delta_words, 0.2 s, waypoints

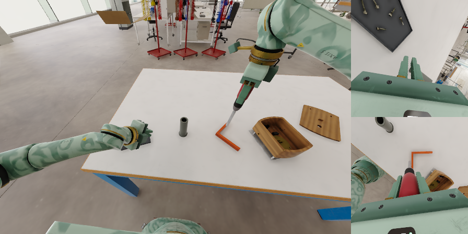R 229 251 322, 0 100 0, 58 0 82, 35. L -126 465 319, 34 74 58, 37 -68 63, 9. Base. Head 6 48. Camera 1298, 0 74 67, 100 0 0

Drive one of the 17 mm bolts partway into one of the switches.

R right 90 down 10 tipaway 0 close 10 L left 20 down 10 tipnear 20 ccw 24 tipright 8 close 1 B500500500
